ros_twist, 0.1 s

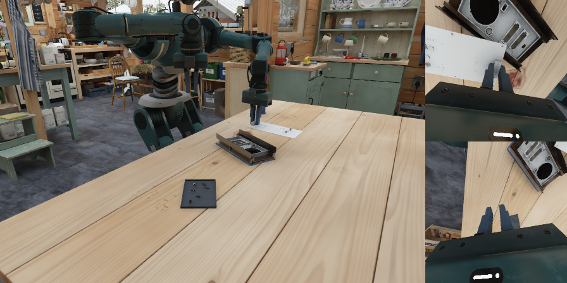R 331 -290 252, 0 0 -100, 87 50 0, 16. L 469 -61 101, -3 -1 -100, -100 3 3, 11. Base. Camera 935 -1063 436, -52 77 -36, 83 56 0

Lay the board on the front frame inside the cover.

right_twist: {linear: {x: 0.000, y: 0.000, z: 0.000}, angular: {x: 0.00, y: 0.00, z: 0.00}}
right_gripper: {position: 0.016}
left_twist: {linear: {x: -0.054, y: -0.158, z: -0.013}, angular: {x: 0.05, y: -0.02, z: -0.92}}
left_gripper: {position: 0.000}
cmd_vel: {linear: {x: 0.000, y: 0.000}, angular: {z: 0.00}}
